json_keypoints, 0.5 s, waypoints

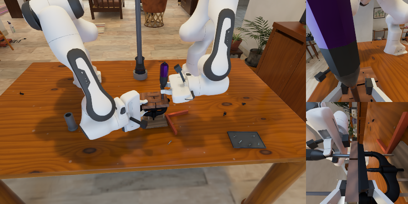R 487 17 133, -51 86 0, 0 0 -100, 34. L 456 101 208, -4 -100 -7, -100 5 -9, 30. Camera 1118 3 669, -78 6 -63, 7 100 1
{"right": {"points": [548.6, -86.0, 133.2, 486.8, 16.9, 159.5, 487.0, 16.8, 105.9]}, "left": {"points": [461.3, 220.5, 216.9, 431.2, 102.2, 206.0, 480.7, 99.7, 210.3]}}

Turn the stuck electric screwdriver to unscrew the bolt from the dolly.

{"right": {"points": [548.2, -86.1, 133.5, 486.4, 16.8, 142.9, 486.4, 16.7, 122.9]}, "left": {"points": [529.1, 198.3, 218.9, 437.8, 117.6, 206.5, 477.3, 87.6, 210.0]}}
